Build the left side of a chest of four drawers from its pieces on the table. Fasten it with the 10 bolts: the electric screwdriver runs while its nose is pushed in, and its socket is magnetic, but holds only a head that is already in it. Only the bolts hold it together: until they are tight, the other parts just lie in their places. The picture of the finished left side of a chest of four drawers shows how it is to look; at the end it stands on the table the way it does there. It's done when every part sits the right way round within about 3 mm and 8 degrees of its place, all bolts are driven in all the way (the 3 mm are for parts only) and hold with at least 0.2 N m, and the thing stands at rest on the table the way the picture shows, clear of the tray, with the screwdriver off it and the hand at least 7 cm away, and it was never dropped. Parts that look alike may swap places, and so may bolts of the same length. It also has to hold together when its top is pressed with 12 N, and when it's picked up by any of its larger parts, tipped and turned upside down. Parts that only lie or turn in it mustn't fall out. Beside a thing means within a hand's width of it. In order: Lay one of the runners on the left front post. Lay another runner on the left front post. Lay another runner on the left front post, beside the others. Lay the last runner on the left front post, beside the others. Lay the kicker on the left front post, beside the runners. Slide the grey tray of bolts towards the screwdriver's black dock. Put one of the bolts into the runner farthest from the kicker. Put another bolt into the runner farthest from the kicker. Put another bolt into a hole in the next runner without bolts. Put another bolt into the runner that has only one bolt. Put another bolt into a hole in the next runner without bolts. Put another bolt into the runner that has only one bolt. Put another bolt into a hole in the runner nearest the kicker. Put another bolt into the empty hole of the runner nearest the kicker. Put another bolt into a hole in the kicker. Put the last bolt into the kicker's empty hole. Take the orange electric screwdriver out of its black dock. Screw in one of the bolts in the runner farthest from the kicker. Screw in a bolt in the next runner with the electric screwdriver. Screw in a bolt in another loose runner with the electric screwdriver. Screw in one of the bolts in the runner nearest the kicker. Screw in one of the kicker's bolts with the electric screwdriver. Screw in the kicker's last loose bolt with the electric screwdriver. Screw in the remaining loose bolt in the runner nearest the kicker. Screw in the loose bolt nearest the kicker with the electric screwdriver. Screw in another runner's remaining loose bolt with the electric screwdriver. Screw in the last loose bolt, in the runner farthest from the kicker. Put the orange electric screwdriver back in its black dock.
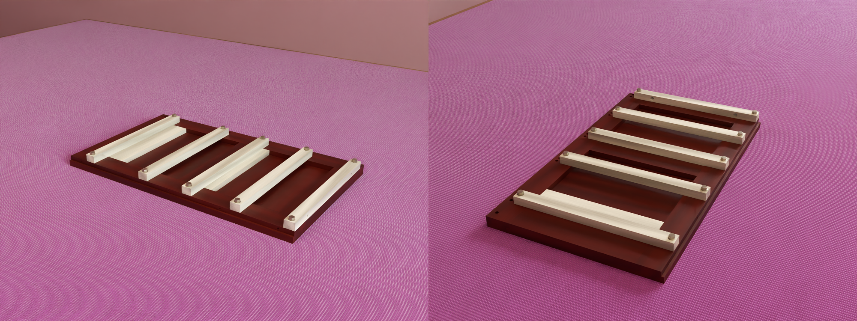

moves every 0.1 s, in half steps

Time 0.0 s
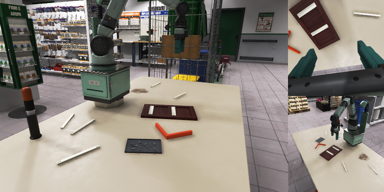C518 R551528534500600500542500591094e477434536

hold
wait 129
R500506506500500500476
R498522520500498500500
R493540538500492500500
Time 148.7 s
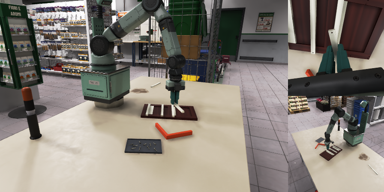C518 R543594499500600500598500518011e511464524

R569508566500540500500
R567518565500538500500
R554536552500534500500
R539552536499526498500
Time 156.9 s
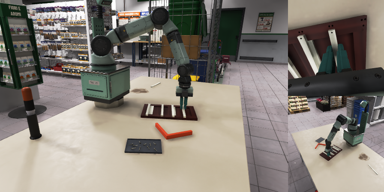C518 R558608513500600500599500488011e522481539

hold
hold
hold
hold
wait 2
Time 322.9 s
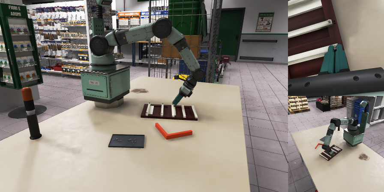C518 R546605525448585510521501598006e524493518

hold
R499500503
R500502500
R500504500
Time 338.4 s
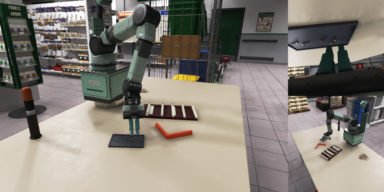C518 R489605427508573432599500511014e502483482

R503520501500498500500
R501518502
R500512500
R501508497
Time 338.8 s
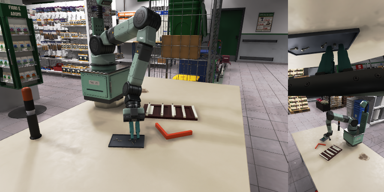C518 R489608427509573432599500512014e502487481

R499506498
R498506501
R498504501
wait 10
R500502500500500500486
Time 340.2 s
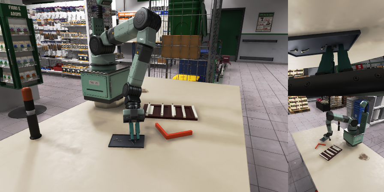C518 R489609427509573432599500512014e502488481

hold
hold
hold
hold
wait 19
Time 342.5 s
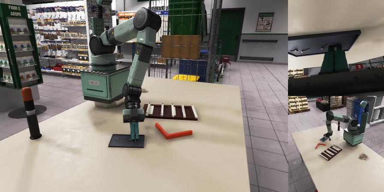C518 R489609427509573432599500512006e502488481

R503490501503500501500
R503470503504500501500
R510452512513500502500
R521450527526502502500
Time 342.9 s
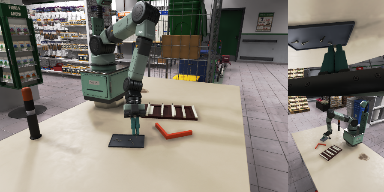C518 R491602428508577437599500512006e500481483

R534460540535502506500
R540472548538500507500
R546482552537500505500
R549488556539502504500
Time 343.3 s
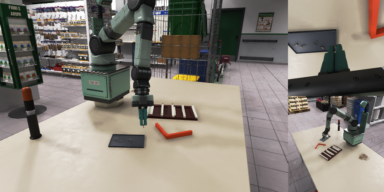C518 R499597439504591460599500511006e496467488

R549494556540502506500
R552496559540500506500
R552496557539500504500
R552496557539502504500
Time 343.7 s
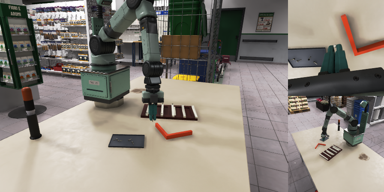C518 R509596449501599484599501511006e494464490

R550498558539502504500
R549498560539500504500
R548496558539500504500
R549496556537500505500
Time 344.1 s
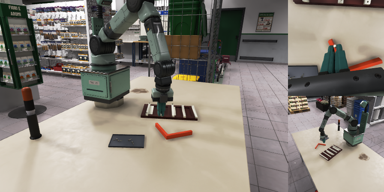C518 R521595463497599515599501511006e494467487

R549496556539502504500
R547498556539502504500
R549500554539502504500
R551504555539500504500
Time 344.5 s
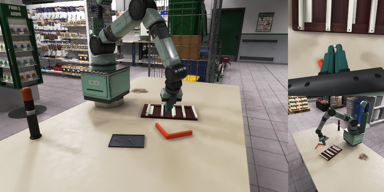C518 R531595475494591542599502510006e497475483

R549514554537500505500
R543526549535500504500
R531534536528502502500
R514538517515502501500
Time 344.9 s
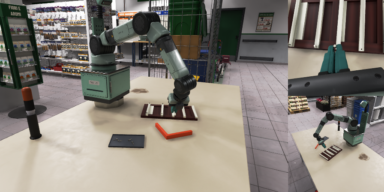C518 R539600484492579561599502511006e501489479

R504532505506500500500
R500516500
hold
hold
R500500500
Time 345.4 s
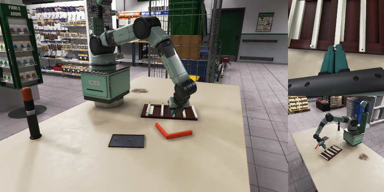C518 R539603484492578562599502511006e502494478

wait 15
R500502500
R498504501
R498506501
R499506498
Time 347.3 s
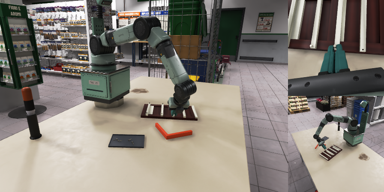C518 R539604484492578562599502511006e502495478

R501506497
R500506500
R501506502
R501508502
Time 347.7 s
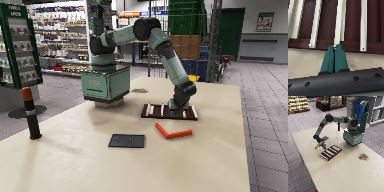C518 R539605484492578562599502511006e502496477

R500508500
R500506500
R499506498
R500506500
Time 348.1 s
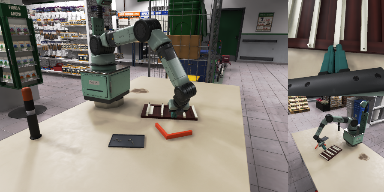C518 R539606484492578562599502511006e503497477

R500504500
hold
hold
hold
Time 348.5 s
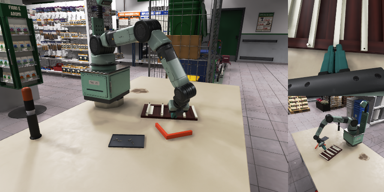C518 R539607484492578562599502511006e503497477

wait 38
R500500500500500500514
R500500500500500500508
hold
hold
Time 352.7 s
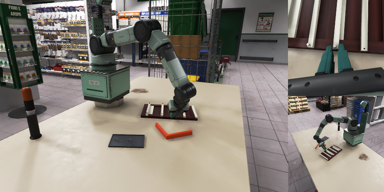C518 R539607484492578562599502511014e503497477

R500500500500500500510
R500484500
R497462499
R482446483502506499500
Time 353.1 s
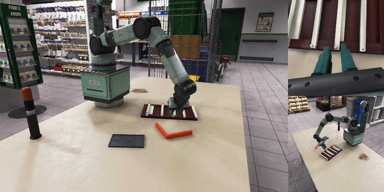C518 R539602484492578562599502511024e502494478

R460448460503512501500
R441458441504522501500
R433474433508528499500
R428488431510532497500
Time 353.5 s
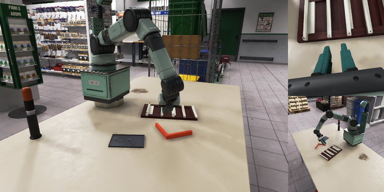C518 R526594471503575566600501494024e491486471

R428496431508534498500
R424500428508536498500
R427502429510536497500
R425504423510538497500
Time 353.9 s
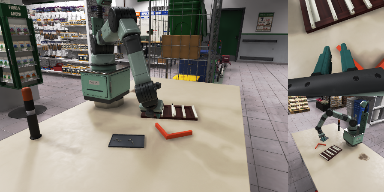C518 R511594456523571567595500468024e476487461

R428504426508536498500
R426508425507536496500
R423512424507536496500
R426516427507532496500
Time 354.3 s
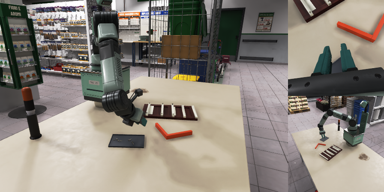C518 R497596442540567563585500447024e460492453

R432522431505526496500
R444532442503518497500
R463540463501510497500
R482532485
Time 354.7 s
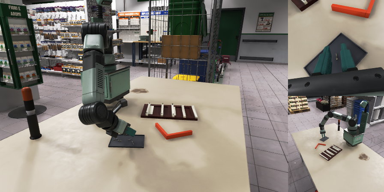C518 R485602430550564559577500436024e449502449

hold
hold
R500500500
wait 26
R500500500500500500489
R499506503
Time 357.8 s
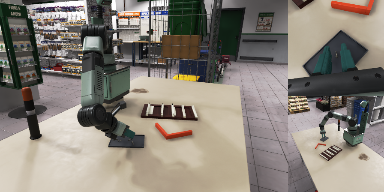C518 R484604430550564558576500435024e449504448

R497516505500502500500
R497522505
R499518503
R501512502
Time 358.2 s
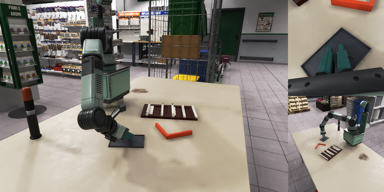C518 R484607430550564558576500435013e448507448

R500508500
R500506500
R498506501
hold
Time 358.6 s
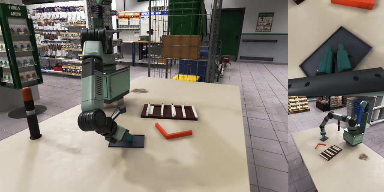C518 R484609430550564558576500435013e448508448

hold
R500504500500500500487
hold
hold
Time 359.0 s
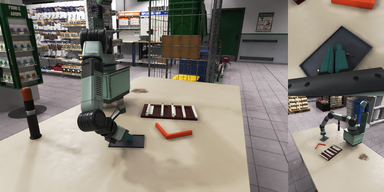C518 R483609430550564558576500435006e448508448

hold
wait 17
R501502502
R501482504499498503500
R503458510495496504500
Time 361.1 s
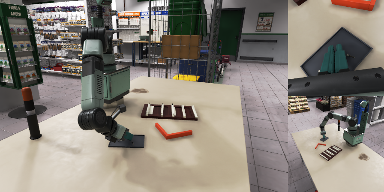C518 R484606431549565558576500435006e449507448

R517444528488488510500
R533450552482482516500
R547464567476478518500
R548480573474476519500
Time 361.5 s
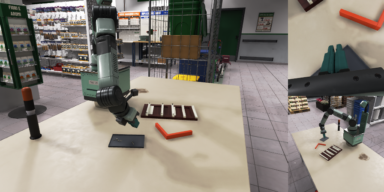C518 R490598440537576554583500444006e459487455

R554488577474476517500
R558492582472476517500
R558496582471476515500
R557498579471478514500
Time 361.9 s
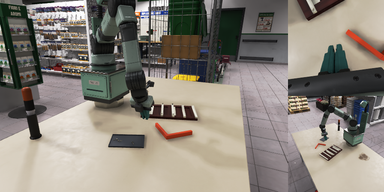C518 R503596459517590541592501461006e475472468

R558496578471478514500
R556492577470476512500
R558494576470476510500
R560496577470476510500
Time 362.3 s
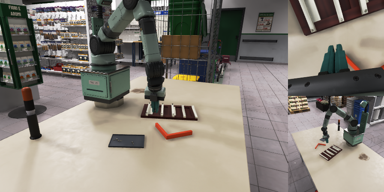C518 R515595475504598521597502476006e490464486

R562498577470478510500
R564498576468478506500
R564498576468478504500
R564498576468478504500
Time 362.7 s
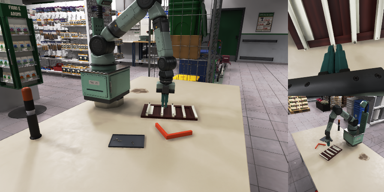C518 R528595491497600499600503492006e505461512

R567496577468476504500
R566492576467476502500
R564492576466478500500
R565494578466478498500
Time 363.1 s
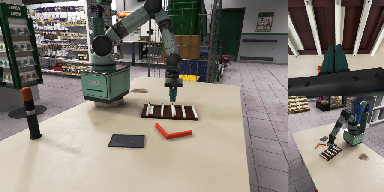C518 R540594505497598478600504505006e513466547

R567500579467476496500
R567506577467476496500
R560522571469478495500
R551538561470480493500
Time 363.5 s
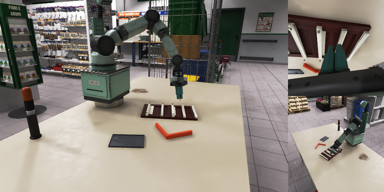C518 R555596522506588454597505522006e510480580

R532542536479486494500
R516540518491492497500
R503524501
R500512500
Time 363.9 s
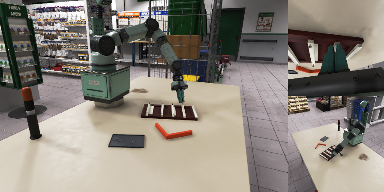C518 R558603525511585448596504527006e509492590

R500502500500500500500
hold
hold
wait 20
R504502499
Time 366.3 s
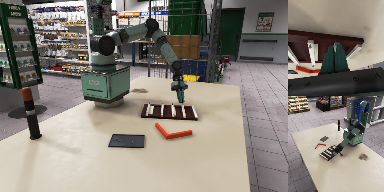C518 R558603525511585448596504527006e509492590

R504506499
R502506499
R500506500
R500506500
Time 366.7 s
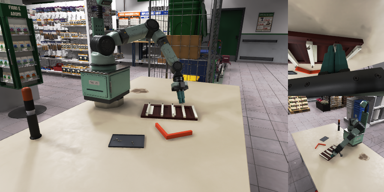C518 R559604525511585448596504527006e510493590

R499506498
R499506498
R500506500
R500500500
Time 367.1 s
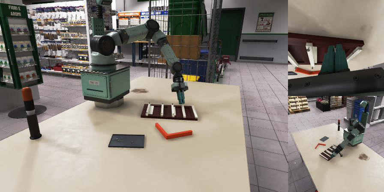C518 R559605525511585448596504527006e510494590

hold
hold
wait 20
R498500501
hold
